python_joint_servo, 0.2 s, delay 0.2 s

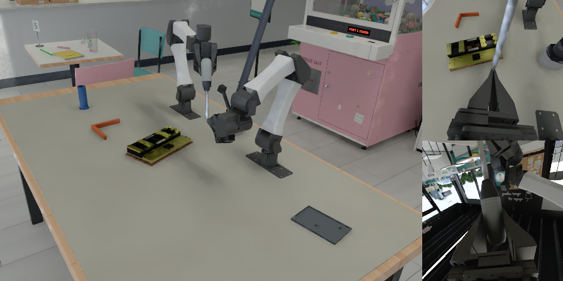R joints 78 -28 127 -7 108 1, 189 61 309, 50 87 -3, -87 50 0, 37. L joints -5 -24 141 60 32 78, 232 148 163, 11 -85 -52, -97 2 -24, 2. Camera 965 1171 723, -52 -72 -45, -82 58 3
right.servo_j([1.365, -0.496, 2.217, -0.120, 1.888, 0.011])
right.gripper.move(0.037)
left.servo_j([-0.094, -0.423, 2.458, 1.041, 0.551, 1.365])
left.gripper.move(0.002)

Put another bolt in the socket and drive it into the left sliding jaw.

right.servo_j([1.363, -0.496, 2.217, -0.120, 1.891, 0.007])
right.gripper.move(0.027)
left.servo_j([-0.081, -0.420, 2.455, 1.021, 0.552, 1.391])
left.gripper.move(0.000)
